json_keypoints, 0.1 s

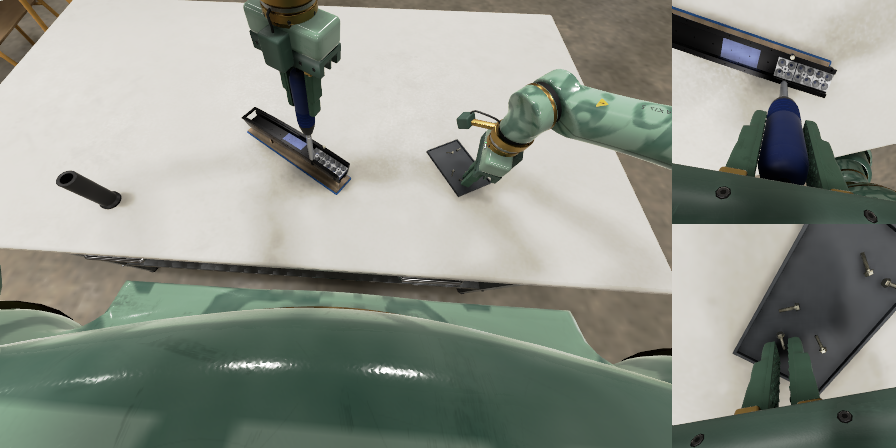R 485 -297 19, 0 1 -100, 95 -32 -1, 10. L 482 77 217, 0 1 -100, -50 -87 -1, 32. Base. Camera 165 4 487, 36 2 -93, 7 -100 0
{"right": {"points": [485.3, -298.1, 139.3, 470.7, -292.7, 19.4, 498.9, -302.2, 19.3]}, "left": {"points": [481.5, 76.6, 336.6, 468.5, 54.6, 216.4, 494.8, 100.0, 216.7]}, "base": [0.0, 0.0, 0.000]}

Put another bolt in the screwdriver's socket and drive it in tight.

{"right": {"points": [485.5, -297.8, 137.2, 470.9, -292.4, 17.2, 499.2, -301.9, 17.1]}, "left": {"points": [481.7, 76.7, 333.8, 476.6, 68.4, 213.8, 486.9, 86.1, 213.9]}}
